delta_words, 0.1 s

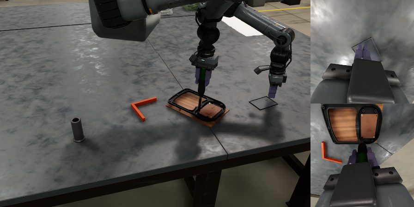R 201 577 1020, 0 100 0, 87 0 -50, 31. L 570 720 1143, 6 100 -1, -24 1 -97, 5. Base. Camera 758, 0 56 83, 100 0 0

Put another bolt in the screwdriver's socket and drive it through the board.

R down 2 close 31 L right 0 open 2 B500500500
